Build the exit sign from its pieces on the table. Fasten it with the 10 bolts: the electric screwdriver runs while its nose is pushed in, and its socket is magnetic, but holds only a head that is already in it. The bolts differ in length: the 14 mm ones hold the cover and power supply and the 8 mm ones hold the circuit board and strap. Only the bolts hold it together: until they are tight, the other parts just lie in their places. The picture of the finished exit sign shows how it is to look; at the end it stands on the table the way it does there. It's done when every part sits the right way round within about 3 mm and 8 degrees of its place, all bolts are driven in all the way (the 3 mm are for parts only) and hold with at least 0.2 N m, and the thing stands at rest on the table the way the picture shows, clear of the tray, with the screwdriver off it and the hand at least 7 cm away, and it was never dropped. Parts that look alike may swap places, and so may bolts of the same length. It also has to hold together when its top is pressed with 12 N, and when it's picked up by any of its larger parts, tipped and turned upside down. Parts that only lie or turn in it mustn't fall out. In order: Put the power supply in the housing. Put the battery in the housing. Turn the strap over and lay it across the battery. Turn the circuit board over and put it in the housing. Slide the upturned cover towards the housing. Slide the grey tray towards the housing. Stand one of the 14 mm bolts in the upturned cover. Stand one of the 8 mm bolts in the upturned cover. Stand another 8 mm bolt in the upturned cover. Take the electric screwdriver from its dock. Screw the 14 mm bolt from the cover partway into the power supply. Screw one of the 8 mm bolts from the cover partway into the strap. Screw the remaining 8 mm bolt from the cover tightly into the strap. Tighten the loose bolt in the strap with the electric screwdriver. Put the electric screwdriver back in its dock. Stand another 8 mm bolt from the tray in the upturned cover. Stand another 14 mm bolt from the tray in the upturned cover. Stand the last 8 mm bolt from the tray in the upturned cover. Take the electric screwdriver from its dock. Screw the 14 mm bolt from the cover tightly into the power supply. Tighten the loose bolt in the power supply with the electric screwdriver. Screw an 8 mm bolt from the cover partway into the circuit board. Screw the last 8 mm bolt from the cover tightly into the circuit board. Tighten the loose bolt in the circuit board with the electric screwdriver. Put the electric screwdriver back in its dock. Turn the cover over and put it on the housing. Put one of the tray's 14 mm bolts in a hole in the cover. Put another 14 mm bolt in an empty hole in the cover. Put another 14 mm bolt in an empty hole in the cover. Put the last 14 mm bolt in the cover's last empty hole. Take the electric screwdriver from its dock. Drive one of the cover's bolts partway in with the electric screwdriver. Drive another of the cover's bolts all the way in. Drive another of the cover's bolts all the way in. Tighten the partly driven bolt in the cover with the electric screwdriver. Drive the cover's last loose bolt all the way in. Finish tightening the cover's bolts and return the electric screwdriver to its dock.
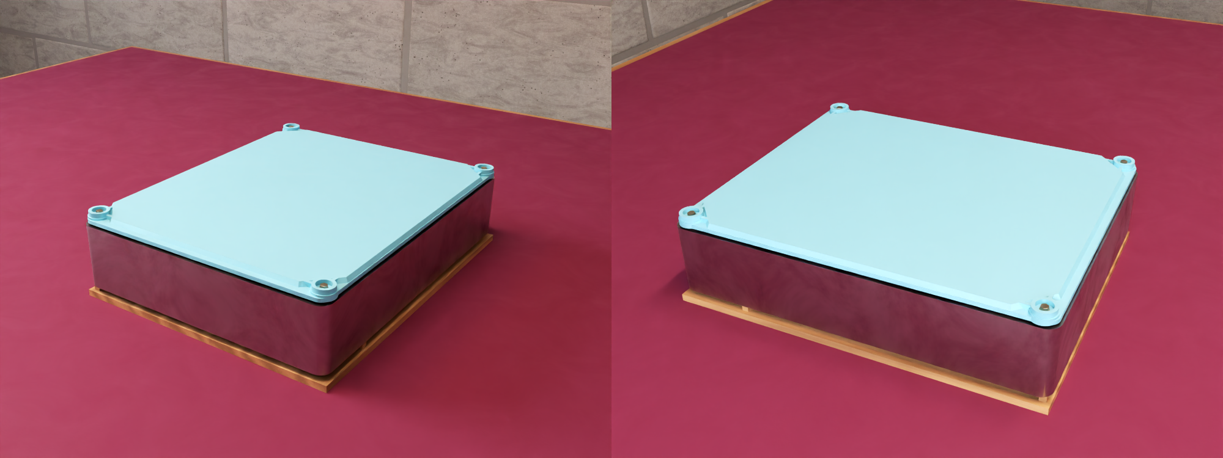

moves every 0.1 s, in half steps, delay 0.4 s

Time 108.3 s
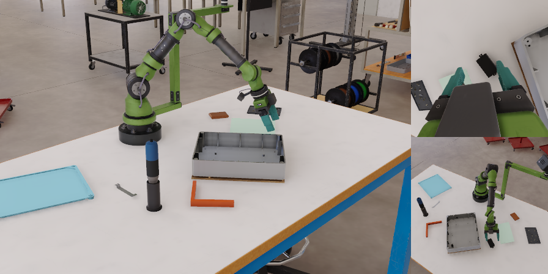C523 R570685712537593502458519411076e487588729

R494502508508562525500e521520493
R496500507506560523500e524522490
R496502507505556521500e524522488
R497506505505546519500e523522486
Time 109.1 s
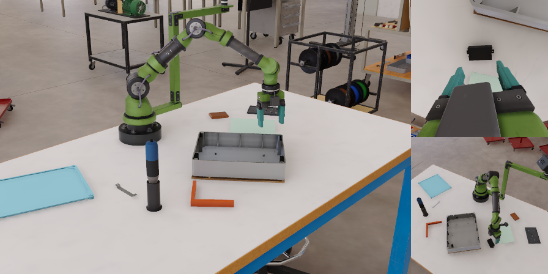C523 R568686714502600499402502478076e497596727

hold
hold
hold
hold
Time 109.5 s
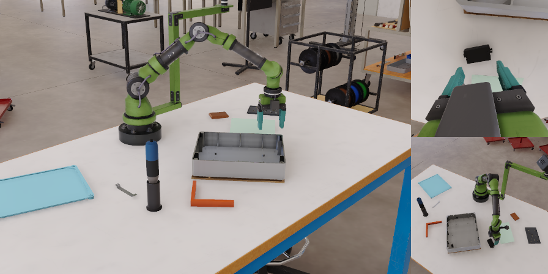C523 R568689714500600500401500484076e498598727

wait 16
R500502500
R500512500
R500524500
R500534500
R502538500
R502536501
R500530502
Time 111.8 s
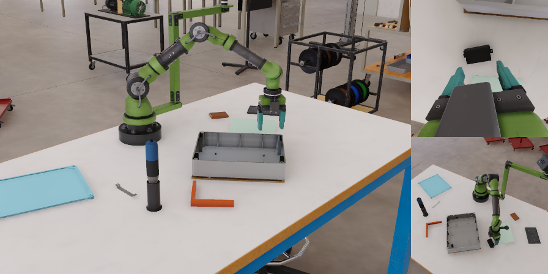C523 R568691714500600500401500483076e499599727

R500518500
hold
hold
hold
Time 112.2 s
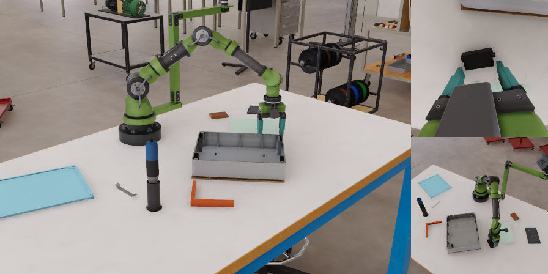C523 R568699715500600500401500483076e502602727

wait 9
R500500500500500500494
hold
hold
R500500500500500500494
hold
R500500500500500500494
